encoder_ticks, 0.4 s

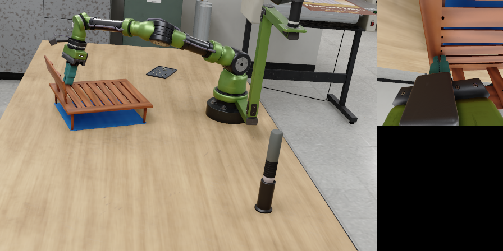R joints -21 69 -69 59 45 94 87, 600 -43 92, 20 11 -97, -50 86 0, 6. Camera 432 1802 748, -14 -90 -40, -99 11 10
1811,2829,1258,2720,2564,3119,3036,6

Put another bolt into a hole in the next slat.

1811,2830,1258,2720,2564,3119,3036,21
